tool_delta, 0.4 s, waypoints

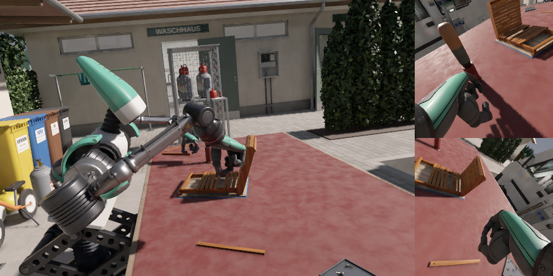R 29 288 753, 0 100 0, 67 0 74, 0, tips 17 39 105, 19 50 107, 7 44 66, -10 41 59, -21 40 53. L -138 434 1513, -12 94 -33, -94 0 34, 13, tips 17 -27 106, 18 -66 108, 7 -43 74, -9 -40 66, -21 -39 60. Base. Camera 481, -2 22 97, 100 9 0

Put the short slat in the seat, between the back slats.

R501501499500500500501t500501500i500499499m500500500r500500500l500500500 L499501500501500498501t500500500i500500500m500500500r500500500l500500500 B500598501
